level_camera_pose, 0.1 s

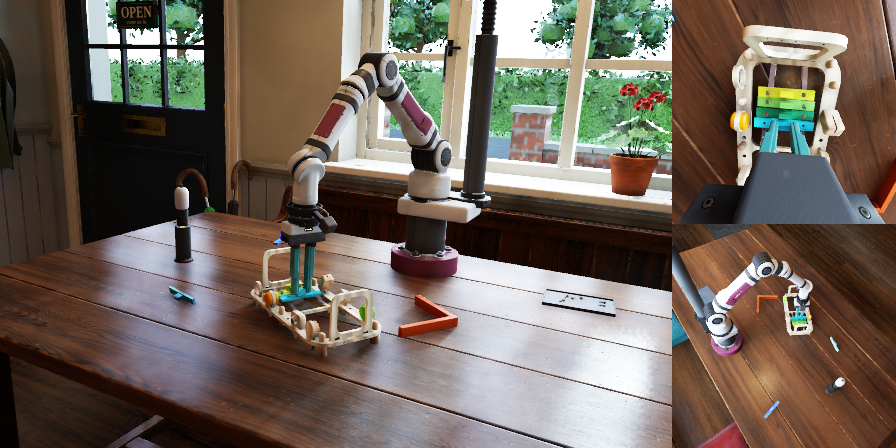R -57 416 1119, -2 100 3, 86 0 51, 17. Camera 471, 1 24 97, 100 -3 0
R486604530498600503586500551017

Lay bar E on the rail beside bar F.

R486604530498600504586500551007
